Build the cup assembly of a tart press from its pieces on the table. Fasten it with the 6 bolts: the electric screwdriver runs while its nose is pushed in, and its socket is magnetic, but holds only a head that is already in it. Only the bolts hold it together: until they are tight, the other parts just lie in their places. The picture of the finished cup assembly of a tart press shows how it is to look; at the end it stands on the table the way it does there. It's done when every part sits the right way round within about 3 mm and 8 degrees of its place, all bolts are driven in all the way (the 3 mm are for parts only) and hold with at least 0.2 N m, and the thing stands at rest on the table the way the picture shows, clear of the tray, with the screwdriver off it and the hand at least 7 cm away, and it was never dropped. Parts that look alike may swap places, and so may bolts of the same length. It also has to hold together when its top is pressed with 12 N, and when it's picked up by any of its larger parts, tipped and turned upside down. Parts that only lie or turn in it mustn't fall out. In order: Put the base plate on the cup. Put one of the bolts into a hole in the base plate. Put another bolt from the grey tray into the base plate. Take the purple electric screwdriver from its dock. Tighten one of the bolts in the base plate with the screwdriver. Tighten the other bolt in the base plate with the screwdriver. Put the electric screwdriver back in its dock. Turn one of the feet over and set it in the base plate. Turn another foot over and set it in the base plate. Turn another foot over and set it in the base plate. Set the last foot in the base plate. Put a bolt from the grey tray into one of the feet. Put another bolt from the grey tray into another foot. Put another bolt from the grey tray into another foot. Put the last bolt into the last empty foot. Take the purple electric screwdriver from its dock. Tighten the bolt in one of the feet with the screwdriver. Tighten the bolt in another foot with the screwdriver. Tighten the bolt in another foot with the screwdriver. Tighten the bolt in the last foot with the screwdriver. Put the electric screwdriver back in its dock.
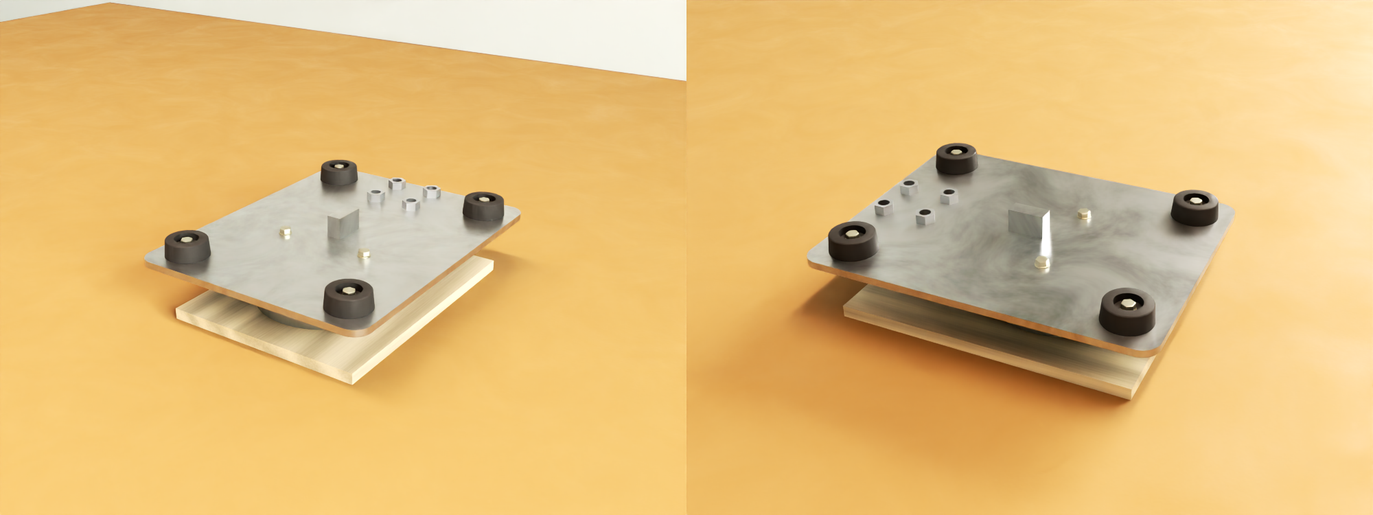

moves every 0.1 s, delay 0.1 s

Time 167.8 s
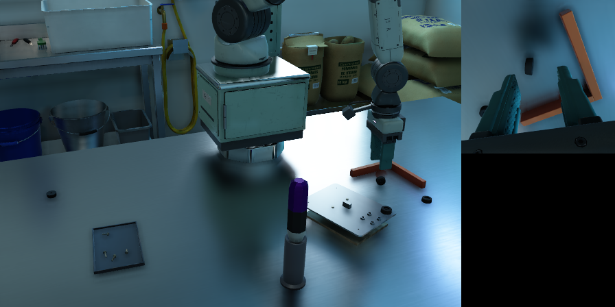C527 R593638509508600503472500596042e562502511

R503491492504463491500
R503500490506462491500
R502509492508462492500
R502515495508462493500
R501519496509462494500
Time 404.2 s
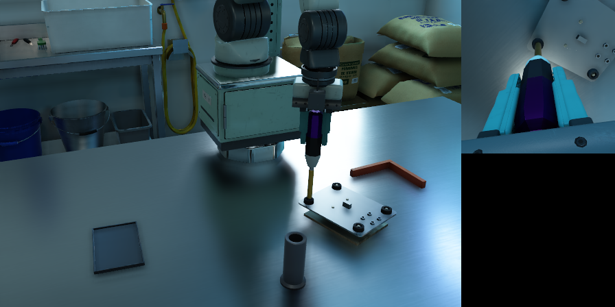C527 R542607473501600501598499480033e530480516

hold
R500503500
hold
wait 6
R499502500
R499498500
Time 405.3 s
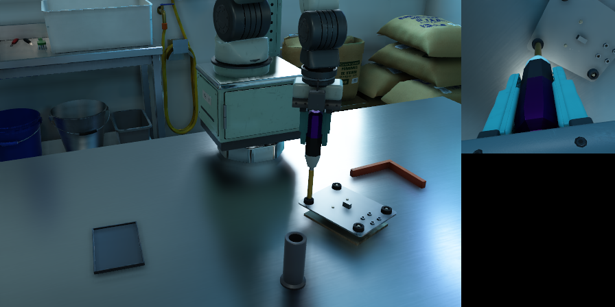C527 R543607473501600501598500480033e530480516

R499494500
hold
hold
hold
hold
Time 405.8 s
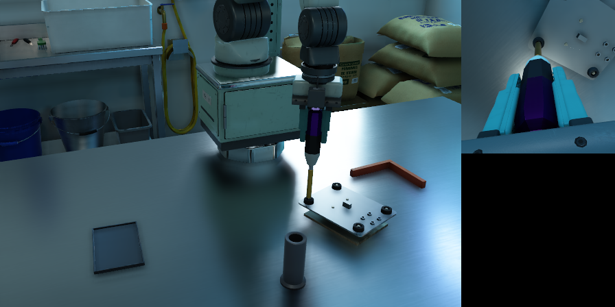C527 R542606473500600500598500480033e530480517

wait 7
R501499499
hold
R500500499
hold
R500500500
hold
R500500499
hold
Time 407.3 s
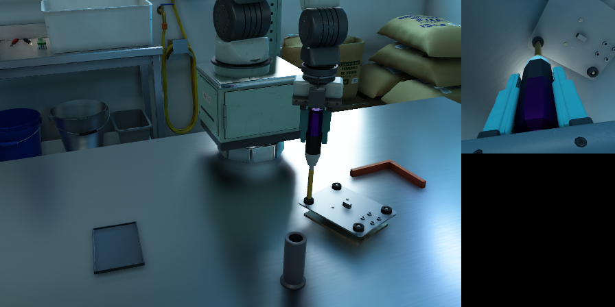C527 R542606472500600500598500480033e530480517

R501500499
R501500500
R501500501
hold
R500500501
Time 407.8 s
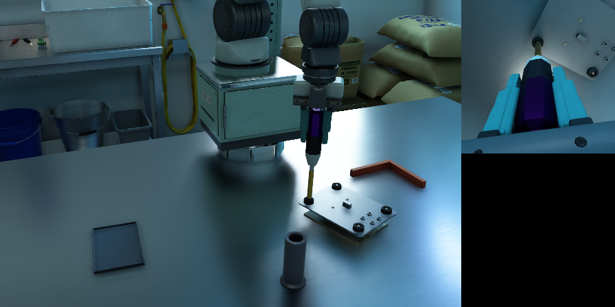C527 R543606472500600500598500480033e530480517

R499500501
R498500501
R498500499
hold
R499500497
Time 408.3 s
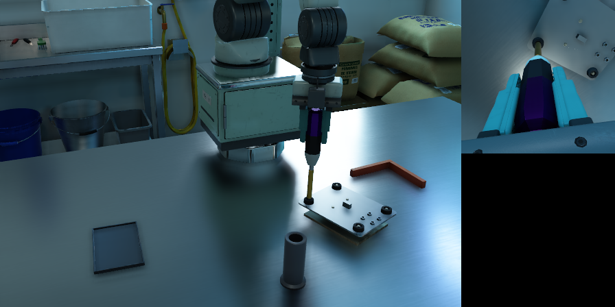C527 R542606473501600501598499480033e529480517

R501500498
hold
R502500499
R502500500
R502499501
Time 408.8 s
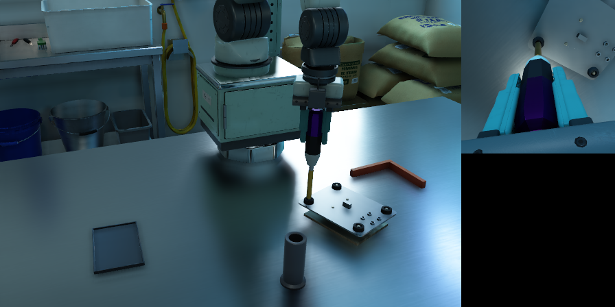C527 R542606472500600501598501480033e530480517

R501499502
R499500502
R498500502
R499500500
R499499498
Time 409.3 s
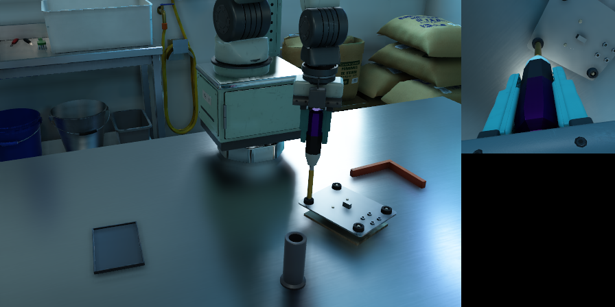C527 R542606473500600500598500480033e530480517

R500499498
hold
hold
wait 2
R500500499
R500501499
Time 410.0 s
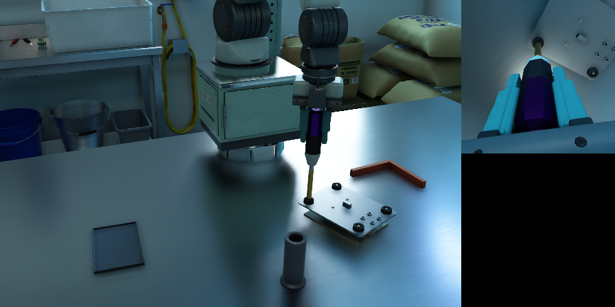C527 R542606472500600501598500480033e530480517

R500502500
R500503500
hold
R500503499
hold
